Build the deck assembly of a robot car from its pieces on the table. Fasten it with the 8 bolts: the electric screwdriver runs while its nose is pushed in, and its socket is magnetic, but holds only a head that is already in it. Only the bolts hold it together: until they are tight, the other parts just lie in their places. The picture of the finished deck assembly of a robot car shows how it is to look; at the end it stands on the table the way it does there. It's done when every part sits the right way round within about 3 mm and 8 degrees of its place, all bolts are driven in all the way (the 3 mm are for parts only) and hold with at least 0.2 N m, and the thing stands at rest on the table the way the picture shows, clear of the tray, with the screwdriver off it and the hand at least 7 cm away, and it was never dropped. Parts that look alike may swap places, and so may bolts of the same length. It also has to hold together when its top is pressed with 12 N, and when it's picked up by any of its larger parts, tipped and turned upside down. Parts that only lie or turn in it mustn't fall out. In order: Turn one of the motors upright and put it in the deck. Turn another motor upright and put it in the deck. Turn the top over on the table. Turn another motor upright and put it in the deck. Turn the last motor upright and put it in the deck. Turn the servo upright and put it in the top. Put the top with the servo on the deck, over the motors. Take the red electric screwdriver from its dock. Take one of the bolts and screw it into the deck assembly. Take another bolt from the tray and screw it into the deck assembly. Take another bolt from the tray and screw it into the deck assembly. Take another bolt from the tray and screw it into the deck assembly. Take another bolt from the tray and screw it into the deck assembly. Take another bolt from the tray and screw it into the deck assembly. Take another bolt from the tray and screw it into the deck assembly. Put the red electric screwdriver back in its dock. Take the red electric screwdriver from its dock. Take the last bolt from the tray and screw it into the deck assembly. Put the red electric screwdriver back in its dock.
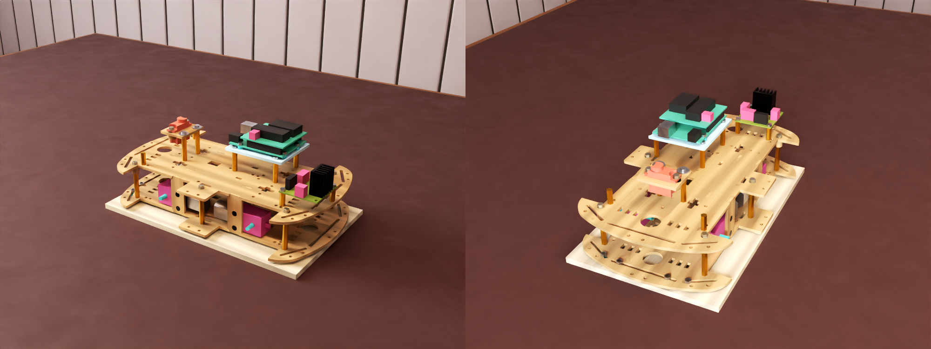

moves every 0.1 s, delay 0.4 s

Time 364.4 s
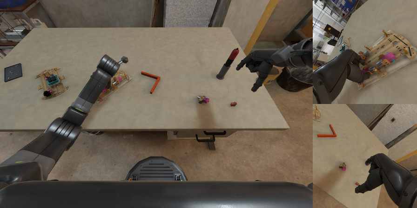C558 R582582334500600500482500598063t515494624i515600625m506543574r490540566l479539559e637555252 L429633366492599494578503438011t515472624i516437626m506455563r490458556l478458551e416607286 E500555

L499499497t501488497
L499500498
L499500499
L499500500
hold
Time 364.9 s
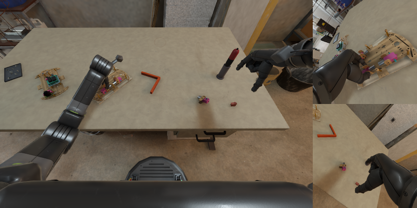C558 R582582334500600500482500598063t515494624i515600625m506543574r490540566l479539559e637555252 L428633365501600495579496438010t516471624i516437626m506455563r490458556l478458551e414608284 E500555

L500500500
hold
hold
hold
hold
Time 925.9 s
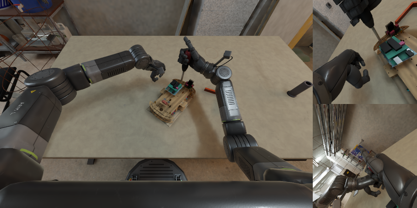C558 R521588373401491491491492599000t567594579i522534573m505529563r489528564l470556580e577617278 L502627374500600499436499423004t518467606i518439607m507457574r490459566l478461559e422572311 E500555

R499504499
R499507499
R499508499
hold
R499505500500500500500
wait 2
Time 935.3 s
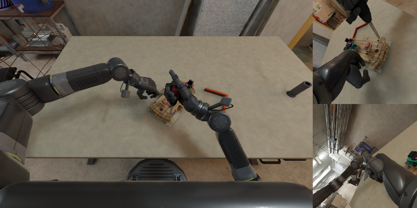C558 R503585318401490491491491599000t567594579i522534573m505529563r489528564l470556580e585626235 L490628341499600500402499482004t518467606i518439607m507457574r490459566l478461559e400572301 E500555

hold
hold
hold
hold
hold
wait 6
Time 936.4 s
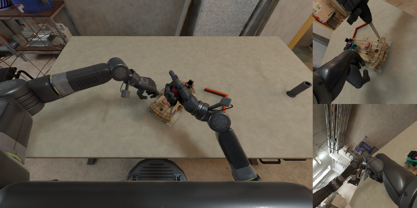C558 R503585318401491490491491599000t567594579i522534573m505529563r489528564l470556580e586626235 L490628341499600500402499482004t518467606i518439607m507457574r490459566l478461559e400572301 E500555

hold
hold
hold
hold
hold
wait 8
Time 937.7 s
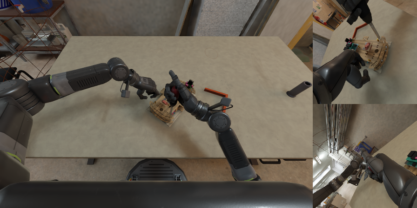C558 R503585318401491490491491599000t567594579i522534573m505529563r489528564l470556580e585626235 L490628341499600500402499482004t518467606i518439607m507457574r490459566l478461559e400572301 E500555

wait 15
R499499498m500501497
R499500498
R499501498
R499502499
hold
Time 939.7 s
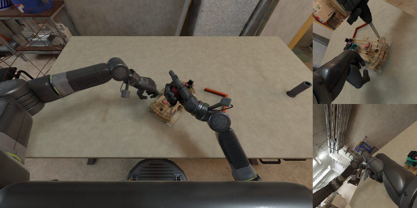C558 R503585318401491490491491599000t567594579i522534573m505529563r489528564l470556580e585626235 L490628341499600500402499482004t518467606i518439607m507457574r490459566l478461559e400572301 E500555

R500501499
R500500499
hold
hold
hold
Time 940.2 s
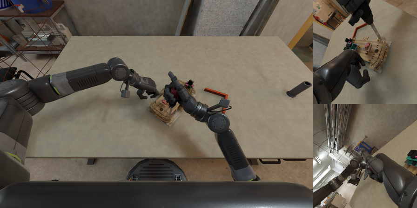C558 R502586318401491490491491599000t567594579i522534573m505529563r489528564l470556580e585626235 L490628341499600500402499482004t518467606i518439607m507457574r490459566l478461559e400572301 E500555

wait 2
R500499500
R501500501
R501501501
R500502500
hold
R500500499
R501500499
R502500500
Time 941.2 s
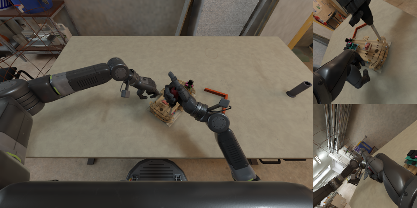C558 R502586318401491490491491599000t567594579i522534573m505529563r489528564l470556580e585626235 L490628341499600500402499482004t518467606i518439607m507457574r490459566l478461559e400572301 E500555

hold
R501500500
R500500500
R499500500
R498499500
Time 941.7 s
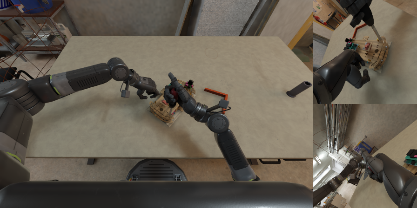C558 R502587318401491490491491599000t567594579i522534573m505529563r489528564l470556580e585626234 L490628341499600500402499482004t518467606i518439607m507457574r490459566l478461559e400572301 E500555

R498499499
R499499498
hold
R501500498
hold
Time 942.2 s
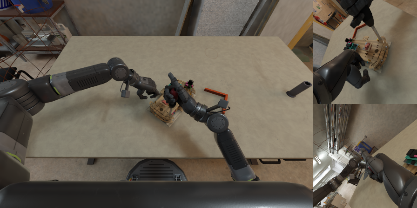C558 R502588318401491491491491599000t567594579i522534573m505529563r489528564l470556580e585626234 L490628341499600500402499482004t518467606i518439607m507457574r490459566l478461559e400572301 E500555

R502500499
R502500500
hold
R500499501
hold
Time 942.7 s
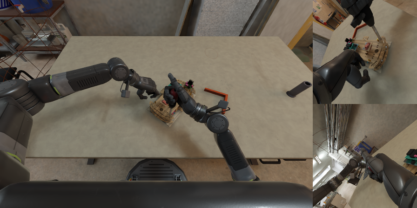C558 R502588318401491490491491599000t567594579i522534573m505529563r489528564l470556580e585626234 L490628341499600500402499482004t518467606i518439607m507457574r490459566l478461559e400572301 E500555

hold
R500499499
hold
hold
hold
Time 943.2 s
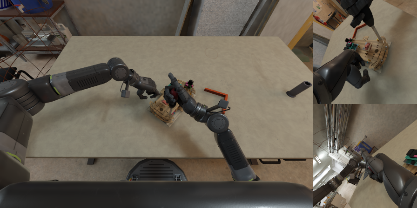C558 R502588318401491490491491599000t567594579i522534573m505529563r489528564l470556580e585626234 L490628341499600500402499482004t518467606i518439607m507457574r490459566l478461559e400572301 E500555

hold
hold
hold
Re532488513
hold
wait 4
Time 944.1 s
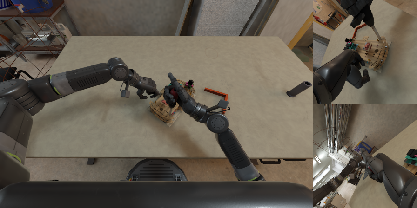C558 R502587318401491490491491599000t567594579i522534573m505529563r489528564l470556580e590624236 L490628341499600500402499482004t518467606i518439607m507457574r490459566l478461559e400572301 E500555

hold
hold
hold
hold
hold
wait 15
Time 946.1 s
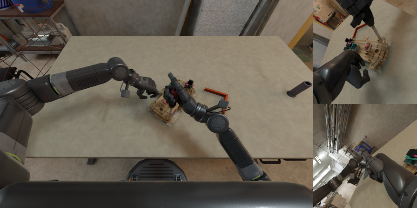C558 R502587318401491490491491599000t567594579i522534573m505529563r489528564l470556580e593622237 L490628341499600500402499482004t518467606i518439607m507457574r490459566l478461559e400572301 E500555

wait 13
R500500500
R500502500
R500505500
R500507499
hold
R499503500
hold
hold
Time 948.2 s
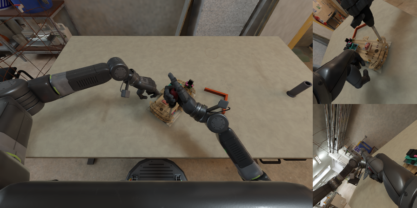C558 R502588318401491491491491599000t567594579i522534573m505529563r489528564l470556580e593622237 L490628341499600500402499482004t518467606i518439607m507457574r490459566l478461559e400572301 E500555

hold
hold
hold
hold
hold
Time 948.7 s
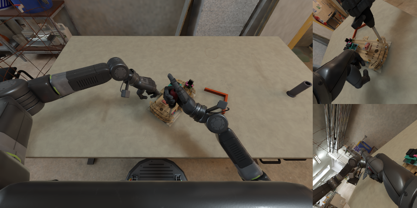C558 R502589318401492491491491599000t567594579i522534573m505529563r489528564l470556580e593622237 L490628341499600500402499482004t518467606i518439607m507457574r490459566l478461559e400572301 E500555

hold
hold
hold
R500503500
hold
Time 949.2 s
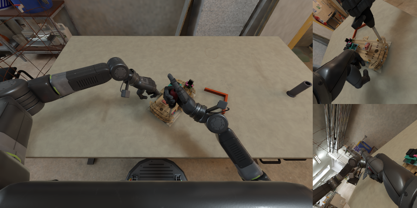C558 R502589318401492490491491599000t567594579i522534573m505529563r489528564l470556580e593622237 L490628341499600500402499482004t518467606i518439607m507457574r490459566l478461559e400572301 E500555

hold
hold
hold
hold
hold
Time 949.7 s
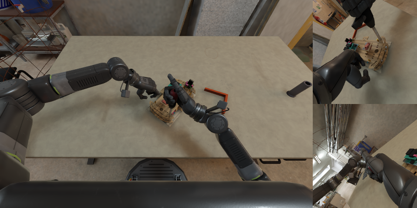C558 R502589318401492490491491599000t567594579i522534573m505529563r489528564l470556580e593622237 L490628341499600500402499482004t518467606i518439607m507457574r490459566l478461559e400572301 E500555

hold
R500503500
hold
hold
hold
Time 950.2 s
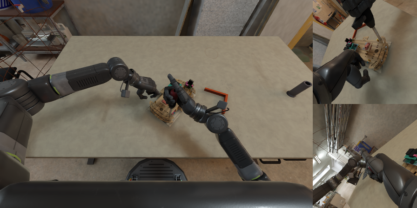C558 R502589318401492490491491599000t567594579i522534573m505529563r489528564l470556580e593622237 L490628341499600500402499482004t518467606i518439607m507457574r490459566l478461559e400572301 E500555

hold
hold
hold
hold
R500503500
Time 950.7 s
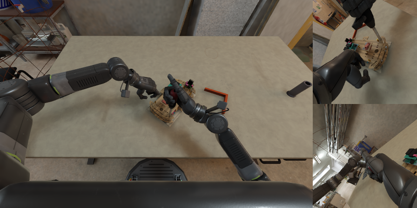C558 R502589318401492490491491599000t567594579i522534573m505529563r489528564l470556580e593622237 L490628341499600500402499482004t518467606i518439607m507457574r490459566l478461559e400572301 E500555

hold
hold
hold
hold
Ri500500498m500501497r500502497e513493505
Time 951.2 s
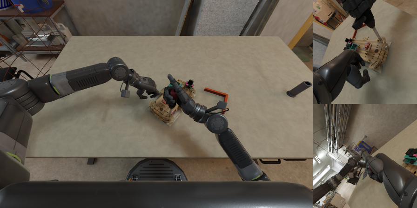C558 R502589318401492490491491599000t567594579i522534573m505529563r489528564l470556580e593622237 L490628341499600500402499482004t518467606i518439607m507457574r490459566l478461559e400572301 E500555

hold
Ri500500497
hold
hold
R500503500
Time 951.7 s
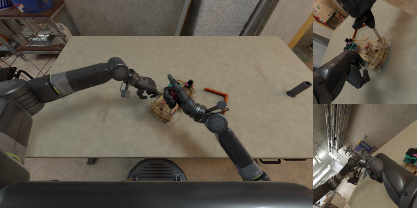C558 R502589318401492490491491599000t567594579i522534573m505529563r489528564l470556580e595621238 L490628341499600500402499482004t518467606i518439607m507457574r490459566l478461559e400572301 E500555

hold
hold
hold
hold
hold
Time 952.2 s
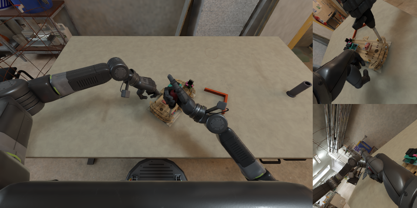C558 R502589318401492490491490599000t567594579i522534573m505529563r489528564l470556580e597621239 L490628341499600500402499482004t518467606i518439607m507457574r490459566l478461559e400572301 E500555

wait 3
R500499500
R501484500
R501469500
R501465500
R500477499
R500489499
hold
hold
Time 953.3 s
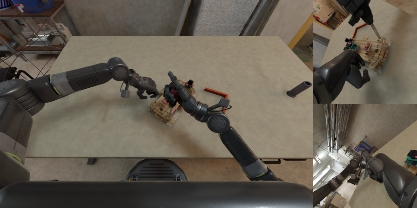C558 R502584318401491490491491599000t567594579i522534573m505529563r489528564l469556580e597620241 L490628341499600500402499482004t518467606i518439607m507457574r490459566l478461559e400572301 E500555

hold
hold
hold
hold
hold
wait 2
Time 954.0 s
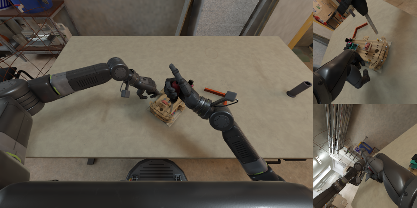C558 R502578318401491490491491599000t567594579i522534573m505529563r489528564l470556580e596620243 L490628341499600500402499482004t518467606i518439607m507457574r490459566l478461559e400572301 E500555

R500498499
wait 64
R501499500 L499499500
R510497506501502499500 L489501503500497500500
R522495512501504499500 L476502506500493500500i500499500
R534493519500505500500 L462504510501489499500
R541492524500506500500 L454504513501486499500e472495478
R545491528500507499500 L448505514501485499500
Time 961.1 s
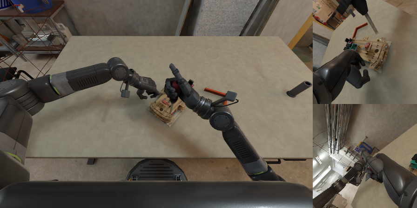C558 R503578318401491491491491599000t567594579i522534573m505529563r489528564l470556580e596620243 L490628341499600500402499482004t518467606i518439607m507457574r490459566l478461559e400572301 E500555

R545490528500507499500 L447505514501485499500
R546490529500507499500 L445505514501485500500
R545490529501507500500 L445504515501485500500
R544490529501507500500 L446502515501485499500e481492478
R543490528500507500500 L447502514501485499500
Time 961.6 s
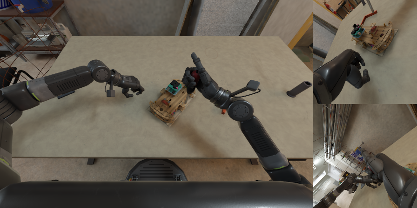C558 R521575330400491501502491600000t567594579i522534572m505529563r489528564l470556580e606614244 L468631347501600501408501461005t518467606i518438608m507457574r490459566l478461559e389571291 E500555

R543489528500507499500 L448501514501485500500
R544489527500507499500 L449502513501485500500
R544489527500507499500 L449502513501485499500
R543489526500507500500 L448503513501485499500
R537490521500506500500 L447503514501484500500
